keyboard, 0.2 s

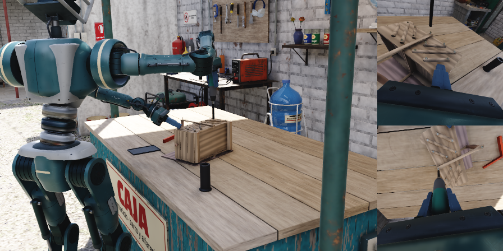R 103 247 1769, 14 99 9, -57 0 82, 32. L -61 431 1747, 86 47 -19, -22 1 -98, 0. Base. Camera 599, -1 24 97, 100 3 0

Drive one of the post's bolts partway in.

R> x32
